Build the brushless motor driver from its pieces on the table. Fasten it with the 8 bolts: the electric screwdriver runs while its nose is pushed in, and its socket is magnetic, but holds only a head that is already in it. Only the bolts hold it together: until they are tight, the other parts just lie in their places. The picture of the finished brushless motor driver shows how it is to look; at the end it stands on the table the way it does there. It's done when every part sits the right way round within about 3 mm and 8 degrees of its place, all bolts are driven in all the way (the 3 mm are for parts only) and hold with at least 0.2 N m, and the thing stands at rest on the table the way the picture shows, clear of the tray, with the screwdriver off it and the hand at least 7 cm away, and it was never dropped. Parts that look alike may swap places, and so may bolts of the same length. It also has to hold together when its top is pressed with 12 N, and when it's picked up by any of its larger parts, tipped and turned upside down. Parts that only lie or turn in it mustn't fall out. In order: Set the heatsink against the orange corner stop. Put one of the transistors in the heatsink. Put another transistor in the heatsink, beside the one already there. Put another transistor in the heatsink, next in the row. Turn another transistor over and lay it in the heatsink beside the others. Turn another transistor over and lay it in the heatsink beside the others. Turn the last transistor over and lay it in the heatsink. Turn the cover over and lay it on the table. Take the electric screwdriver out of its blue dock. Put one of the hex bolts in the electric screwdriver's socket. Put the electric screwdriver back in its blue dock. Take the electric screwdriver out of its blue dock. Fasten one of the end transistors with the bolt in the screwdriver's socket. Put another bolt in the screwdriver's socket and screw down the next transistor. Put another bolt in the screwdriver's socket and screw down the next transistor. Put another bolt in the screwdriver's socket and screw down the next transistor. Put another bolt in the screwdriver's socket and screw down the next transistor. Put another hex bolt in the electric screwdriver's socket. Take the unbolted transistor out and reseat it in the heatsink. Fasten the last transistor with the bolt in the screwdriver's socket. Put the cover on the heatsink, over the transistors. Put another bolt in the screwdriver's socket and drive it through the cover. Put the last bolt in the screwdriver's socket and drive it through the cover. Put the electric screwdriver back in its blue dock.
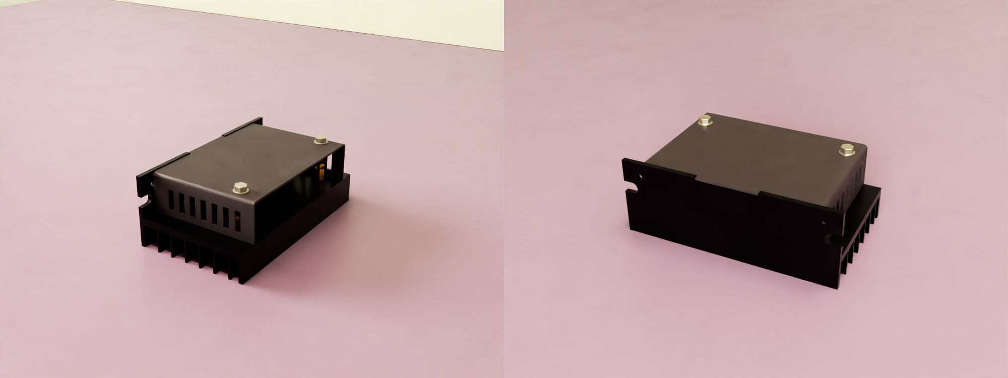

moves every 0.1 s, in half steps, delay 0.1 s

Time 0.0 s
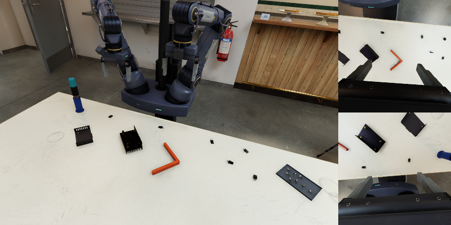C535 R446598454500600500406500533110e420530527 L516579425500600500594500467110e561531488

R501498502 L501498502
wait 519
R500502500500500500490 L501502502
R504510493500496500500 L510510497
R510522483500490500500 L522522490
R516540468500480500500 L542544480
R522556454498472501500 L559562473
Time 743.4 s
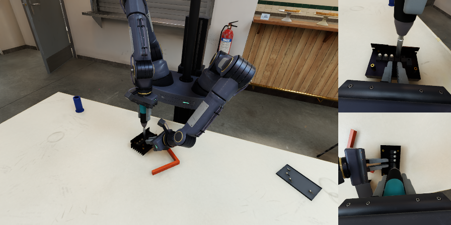C535 R481630420500600498413501550033e467512471 L486658414433556549559500580011e565560402

hold
hold
hold
hold
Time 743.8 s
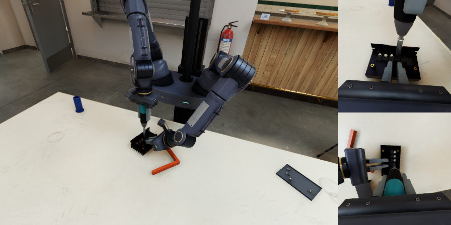C535 R481630420500600498413501550033e467512471 L486658414433556549559500580011e565560402

hold
hold
hold
hold
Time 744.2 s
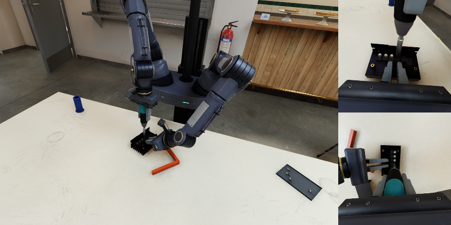C535 R481630420500600498413501550033e467512471 L486658414433556549559500580011e565560402

hold
hold
hold
hold
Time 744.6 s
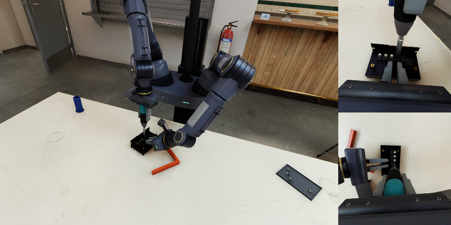C535 R481630420500600498413501550033e467512471 L486658414433556549559500580011e565560402

hold
hold
hold
hold
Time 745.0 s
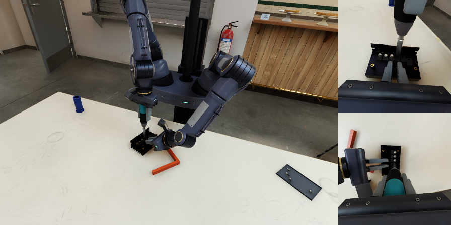C535 R481630420500600498413501550033e467512471 L486658414433556549559500580011e565560402

hold
hold
hold
hold
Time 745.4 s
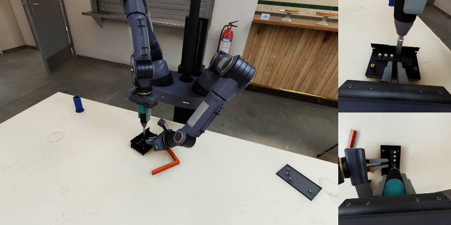C535 R481630420500600498413501550033e467512471 L486658414433556549559500580011e565560402

hold
hold
hold
hold
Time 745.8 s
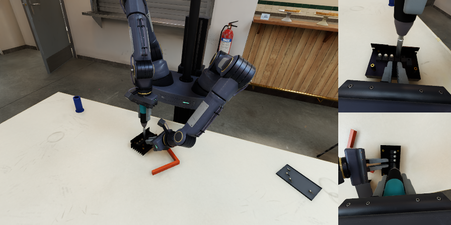C535 R481630420500600498413501550033e467512471 L486658414433556549559500580011e565560402

hold
hold
hold
hold
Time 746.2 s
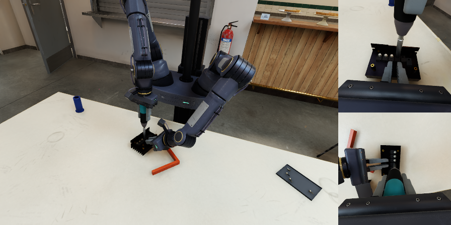C535 R481630420500600498413501550033e467512471 L486658414433556549559500580011e565560402

hold
hold
hold
hold
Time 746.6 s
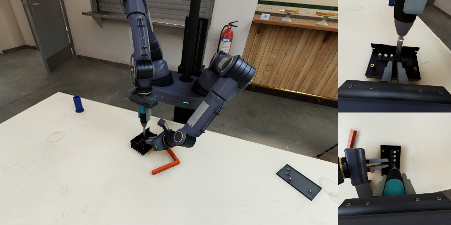C535 R481630420500600498413501550033e467512471 L486658414433556549559500580011e565560402

hold
hold
hold
hold
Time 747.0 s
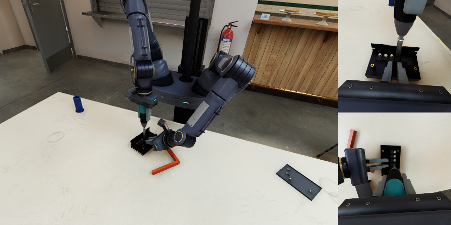C535 R481630420500600498413501550033e467512471 L486658414433556549559500580011e565560402

hold
hold
hold
hold
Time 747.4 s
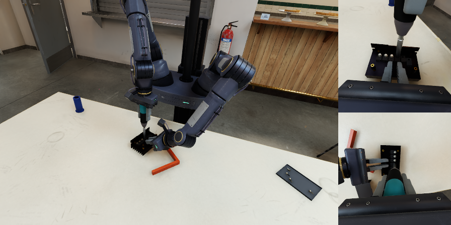C535 R481630420500600498413501550033e467512471 L486658414433556549559500580011e565560402

hold
hold
hold
hold
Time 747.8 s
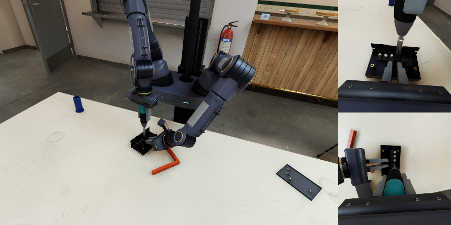C535 R481630420500600498413501550033e467512471 L486658414433556549559500580011e565560402

hold
hold
hold
hold
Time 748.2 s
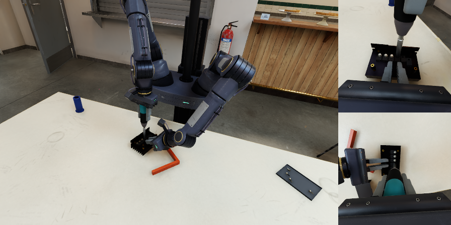C535 R481630420500600498413501550033e467512471 L486658414433556549559500580011e565560402

hold
hold
hold
R501498502
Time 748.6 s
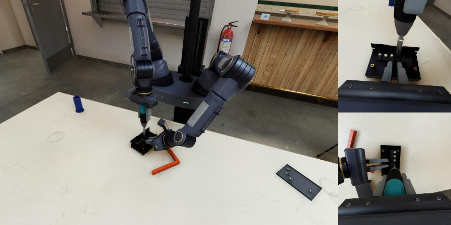C535 R481630420500600498413501550033e467512471 L486658414433556549559500580011e565560402

R500494500
R498486501
R498478501
R501470502
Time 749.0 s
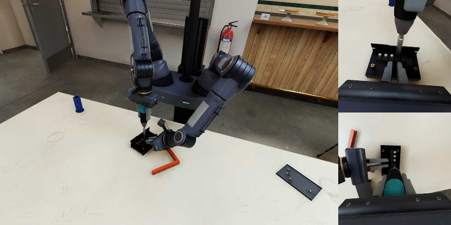C535 R481629420500600498413501550033e467512472 L486658414433556549559500580011e565560402

R503464503
R503450503 L502502501
R501436504 L506494498
R501428502 L516478489
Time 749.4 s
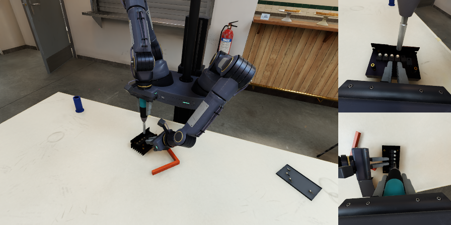C535 R481622420499600498413501550033e466509477 L486658414434557549559500580011e565560402

R501426502 L530460481
R500440500 L548456470498500499500
R500458500 L565458465497500497500
R500478500 L581472463492500492500
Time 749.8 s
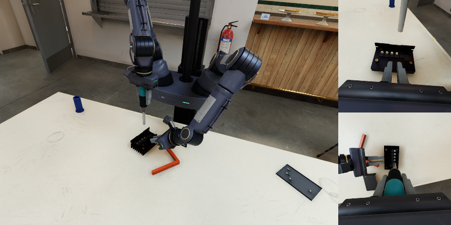C535 R481607420499600498413501550033e465505485 L493651409434558548559501581011e569553404

L595486463484502486500
L604498464481502483500
L609504467481502483500
L610506469482504482500
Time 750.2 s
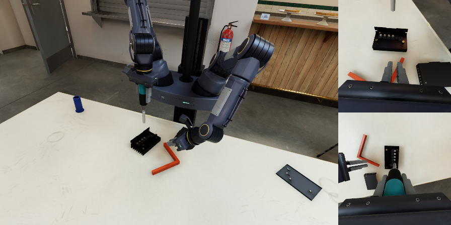C535 R481606420499600498413500550033e465505486 L511648402440568542560503580011e577543408

L611506467482504480500
L609504467480504481500
L605504468481502483500
L609504467482502482500
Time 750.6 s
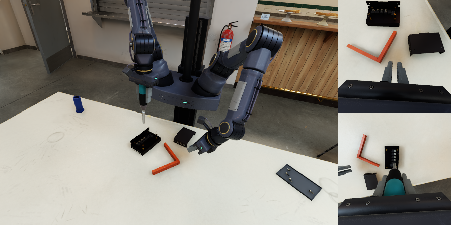C535 R481606420499600498413500550033e465505486 L536650394451581532562506578011e583537412

L611502465482504480500
L610502463482504480500
L608502463482502480500
L608502463482502480500
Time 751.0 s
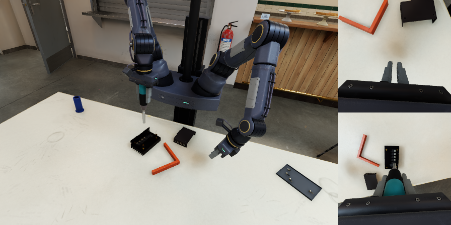C535 R481606420499600498413500550033e465505486 L559651386463590522565508576011e588532415

L612500462482504480500
L612500462482504480500
L608500463482504480500
L609502465482504480500
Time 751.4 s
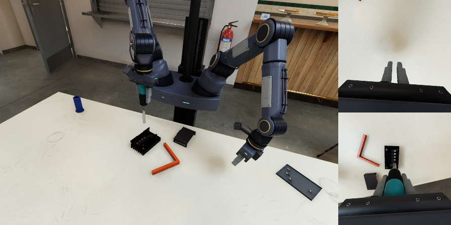C535 R481606420499600498413500550033e465505486 L583651378477597511568508573011e593531418

L612502464482504480500
L611502465484504480500
L611500467483502478500
L610500469483504478500
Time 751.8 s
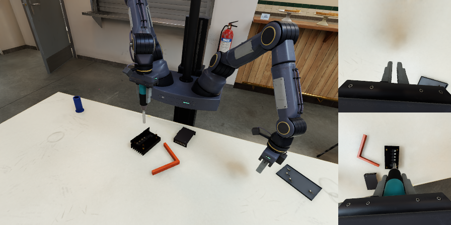C535 R481606420499600498413500550033e465505486 L606652370491600499571507570011e598532418

L610498469482504480500
L611498467482504480500
L611498465484502480500
L609496465483504478500
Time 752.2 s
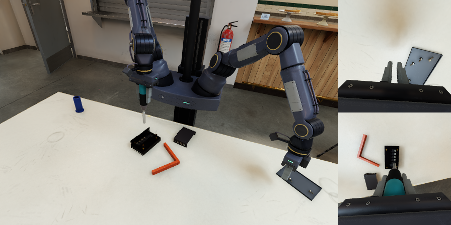C535 R481606420499600498413500550033e465505486 L629652363505599487574505567011e603535418

L607494468483504478500
L600498470486504479500
L584506474486502481500
L557510482490502488500
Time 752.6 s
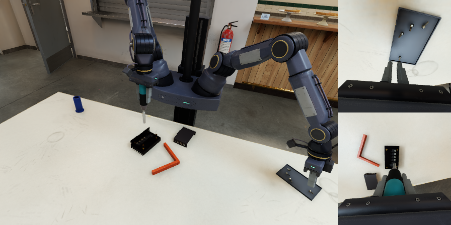C535 R481606420499600498413500550033e465505486 L651652355519595477576501565011e609540417

L531510491
L512506497
hold
hold
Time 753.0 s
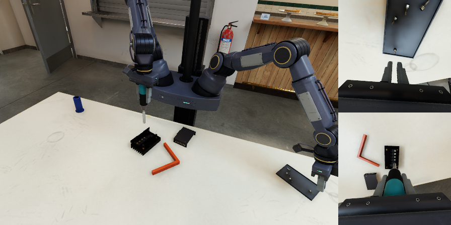C535 R481606420499600498413500550033e465505486 L657654353522594474576500565011e612545416

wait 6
L499498502499500498500
hold
hold
hold
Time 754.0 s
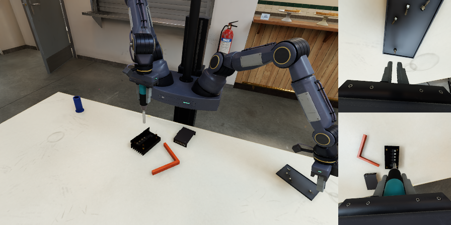C535 R481606420499600498413500550033e465505486 L657654353523594474576500565011e612545415

hold
L499496502
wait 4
L499506502500498500500
L497514505
L495526505
L495532505498498501500
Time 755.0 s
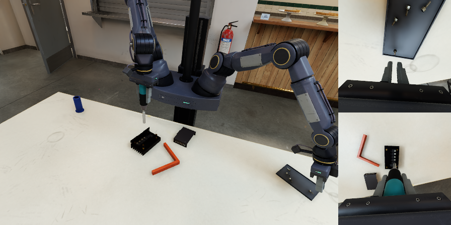C535 R481606420499600498413500550033e465505486 L657656353523594474576499565011e611546415

L495530504
L497520503
L499508502
hold
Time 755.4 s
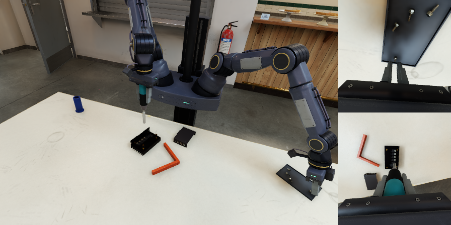C535 R481606420499600498413500550033e465505486 L656662354523594474575500566011e612549413

hold
L499498502
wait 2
L499500502
L498502501
L500504500
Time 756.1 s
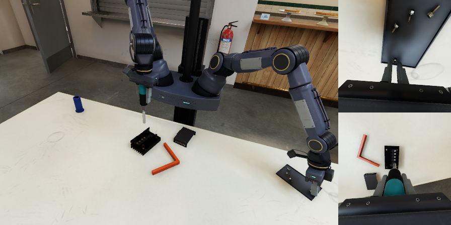C535 R481606420499600498413500550033e465505486 L656663354523594474575500566011e612550413

L501504502
L499504502
L499504502
L499498502
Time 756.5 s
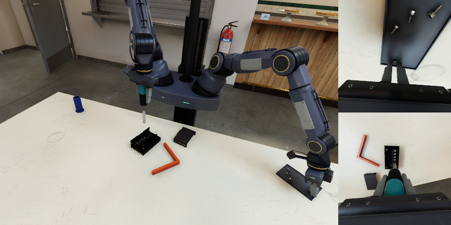C535 R481606420499600498413500550033e465505486 L656664354523594474575500566011e612551413

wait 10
L499498502500500500489
hold
hold
hold
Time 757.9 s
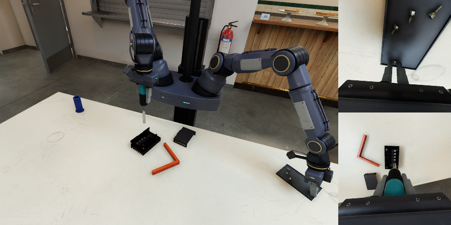C535 R481606420499600498413500550033e465505486 L656664354523594474575500566010e612551413

hold
L498492501
L498484501
L498472501
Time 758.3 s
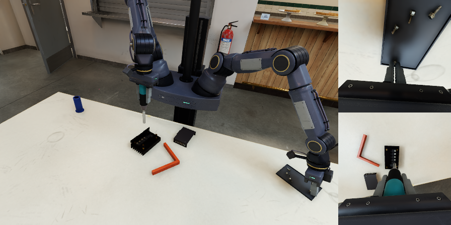C535 R481606420499600498413500550033e465505486 L656664354523594474575500566003e612551413

L499462502
L499462504
L499470504
L499482502
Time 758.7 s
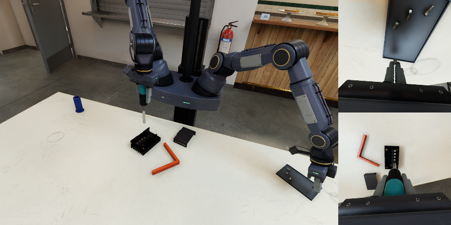C535 R481606420499600498413500550033e465505486 L656657354523594474575500566003e611546415

hold
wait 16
L497496503
L487492506502500501500
L470488511504500505500
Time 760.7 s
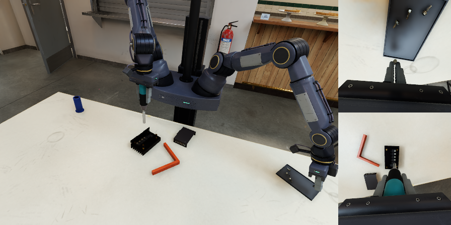C535 R481606420499600498413500550033e465505486 L656655354523594474575500566003e611545415

L439488519510498514500
L410490526514496521500
L390492529517496524500
L383494533519496524500
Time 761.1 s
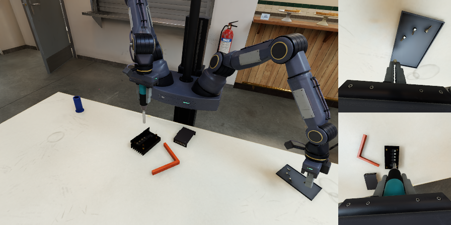C535 R481606420499600498413500550033e465505486 L644654357515597480574502567003e607540416

L381494536520496526500
L382494538520496526500
L384492537520496526500
L382490538522496525500
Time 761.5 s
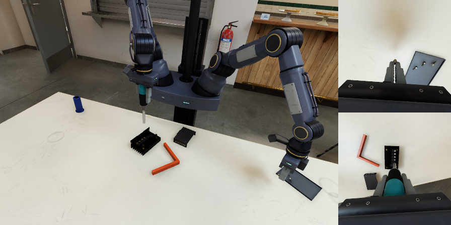C535 R481606420499600498413500550033e465505486 L620653364498600494571506570003e602536417

L383492535522496525500
L383494535520498526500
L383492535519496524500
L379490536521496523500
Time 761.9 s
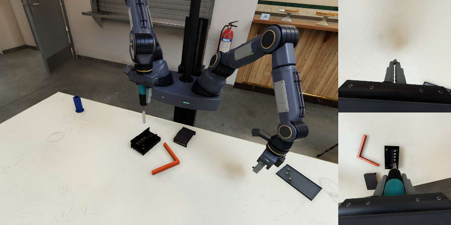C535 R481606420499600498413500550033e465505486 L596652371480598508568508572003e597534416

L381488536522496525500
L383488535522496525500
L386490538521498523500
L386490538521498523500
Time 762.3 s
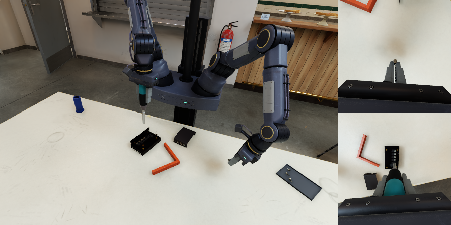C535 R481606420499600498413500550033e465505486 L571650378464590522565508576003e593535414

L388490538521496523500
L388490536523496523500
L389492533523498523500
L388492531523498523500
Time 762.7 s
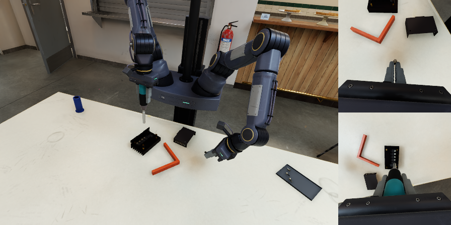C535 R481606420499600498413500550033e465505486 L547648385449579535562506578003e589539411

L386490530521498523500
R502496499 L388488532521498523500
R512498490 L391488535523498523500
R529498477 L403490538519498517500
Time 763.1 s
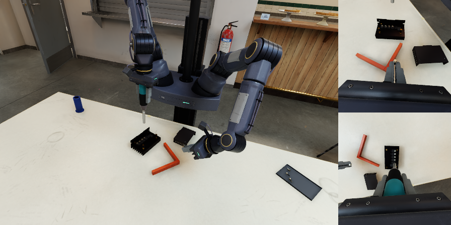C535 R481606420499600498413500550033e465505486 L524646392437563546561503579003e583546406

R549498461500502500500 L414494541512498511500
R563498449500504500500 L432496538
R569500441 L453498532
R563500445498502501500 L472498520
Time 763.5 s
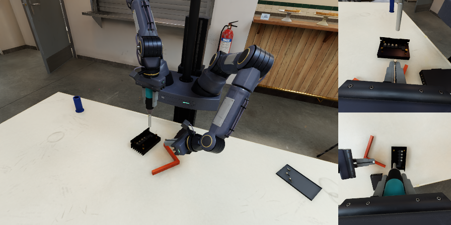C535 R490606412499600498414500551033e470508478 L506645399432553551560500580003e577551404

R549498459 L488500510
R532496474 L495500505
R512496490
L499498502
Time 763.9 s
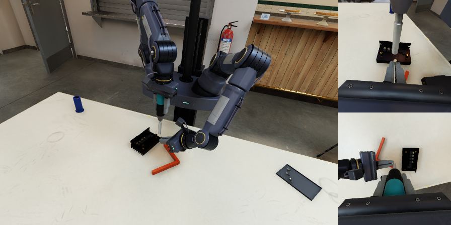C535 R500606403499600498414500552033e477512470 L502645402432553551560500580003e575551404

hold
hold
hold
R501498502500502500500
hold
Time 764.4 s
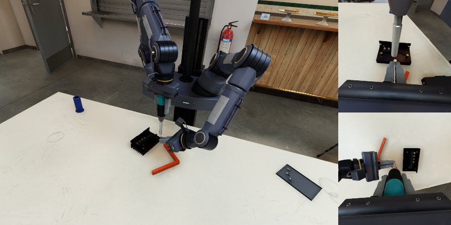C535 R501606402499600498414500552033e477512470 L502645402432553551560500580003e575551404

R501496502500500500500
R499496502
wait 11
R501498504
R501502504
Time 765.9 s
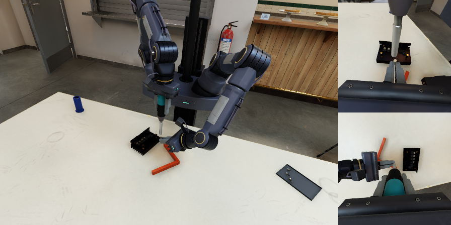C535 R501606402499600498415500552033e477512469 L502645402432553551560500580003e575551404

R501508504
R502514506
R502516506
R502512506
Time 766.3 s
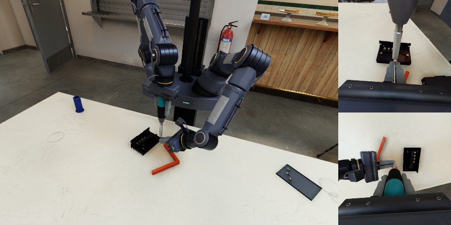C535 R501609403499600498415500552033e477512469 L502645402432553551560500580003e575551404

R501506504
hold
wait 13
R498498501
hold
